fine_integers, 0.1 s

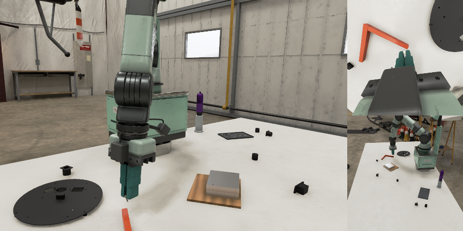R 359 -304 822, 1 -8 -100, -97 -23 0, 6. Camera 806 -572 1091, -74 65 -19, 66 75 2
35934,-30446,82182,24218,-19144,925,611

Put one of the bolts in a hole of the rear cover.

32255,-34006,81798,23454,-19398,1652,0
